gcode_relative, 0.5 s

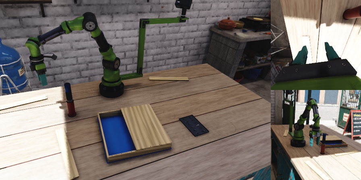R 5 -409 159, 1 1 -100, 97 24 1, 60. Camera 1088 -319 751, -76 35 -55, 39 92 5

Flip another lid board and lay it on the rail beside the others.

G91 G1 X-49.9 Y-14.1 Z-96.2 A-0.1 B0.4 C-5.3 S59.5
